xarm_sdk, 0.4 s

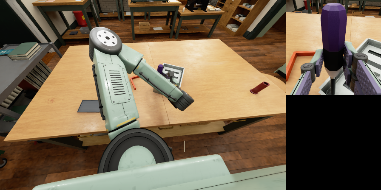R 662 -178 925, 95 14 -26, 15 -99 0, 30. Base. Head -8 54. Camera 228 -10 1340, 58 -8 -81, -14 -99 0
arm.set_servo_cartesian([661.8, -178.0, 925.0, 179.5, -74.8, 9.0])
arm.set_gripper_position(214)
base.move(0.0, 0.0, 0.0)
head.move(-7.9, 53.9)

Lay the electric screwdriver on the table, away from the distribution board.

arm.set_servo_cartesian([661.3, -177.9, 929.3, 180.2, -74.7, 10.6])
arm.set_gripper_position(0)
